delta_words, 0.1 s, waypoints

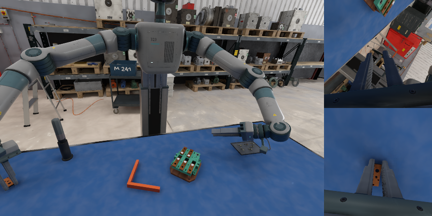R -573 538 383, 0 100 0, -54 0 -84, 16. L 283 426 610, -85 35 40, -51 -72 -47, 23. Base. Camera 551, 2 44 90, 100 -4 0

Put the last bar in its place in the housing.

R up 7 near 1 cw 1 close 7 L left 6 up 3 away 1 tipnear 1 open 5 B500500500
